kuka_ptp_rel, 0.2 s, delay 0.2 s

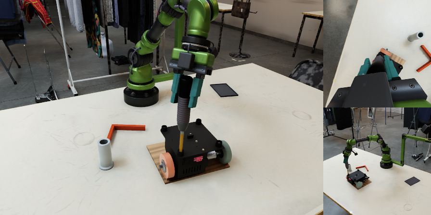R joints -18 38 -46 61 -141 -87 -114, 539 -116 270, 20 -30 -93, -86 -52 -2, 38. Camera 999 -427 557, -77 42 -49, 47 88 2

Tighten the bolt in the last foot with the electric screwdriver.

PTP_REL {A1 -0.11, A2 -0.02, A3 -0.05, A4 0.27, A5 -0.10, A6 0.28, A7 -0.11}
GRIP(28.4)
